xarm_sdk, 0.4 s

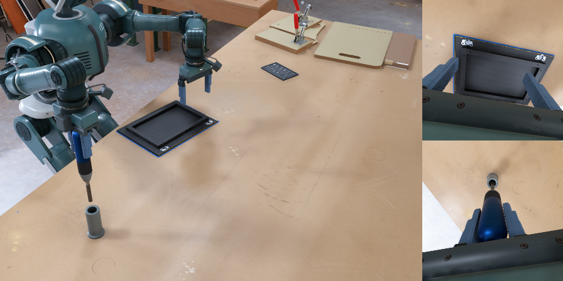R 524 -507 292, 0 0 -100, 99 -17 0, 35. L 510 68 159, 0 0 -100, -25 -97 0, 110. Base. Camera 1249 -1188 991, -39 72 -58, 87 48 2
right.set_servo_cartesian([524.1, -506.9, 291.7, 179.9, 0.2, 80.1])
right.set_gripper_position(271)
left.set_servo_cartesian([510.2, 68.0, 159.5, -179.8, -0.2, -14.7])
left.set_gripper_position(847)
base.move(0.0, 0.0, 0.0)

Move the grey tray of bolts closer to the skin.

right.set_servo_cartesian([524.2, -506.9, 303.2, 180.0, 0.4, 80.2])
right.set_gripper_position(0)
left.set_servo_cartesian([509.9, 68.4, 159.6, -179.8, -0.3, -14.7])
base.move(-0.1, 0.1, 0.0)
